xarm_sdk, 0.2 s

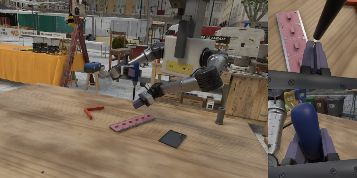R 498 -11 294, 26 96 2, 96 -26 0, 32. L 481 -12 101, 75 -36 -55, -43 -90 0, 3. Base. Camera 1240 689 501, -69 -66 -28, -71 70 9
right.set_servo_cartesian([498.1, -11.0, 294.4, 3.8, -89.0, -109.1])
right.set_gripper_position(286)
left.set_servo_cartesian([481.3, -11.8, 100.7, 179.9, -56.7, -25.5])
left.set_gripper_position(24)
base.move(0.0, 0.0, 0.0)

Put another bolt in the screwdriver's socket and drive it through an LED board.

right.set_servo_cartesian([498.3, -11.1, 295.0, 13.7, -88.9, -119.0])
right.set_gripper_position(2)
left.set_servo_cartesian([481.2, -11.8, 101.0, 179.7, -56.8, -25.3])
left.set_gripper_position(49)
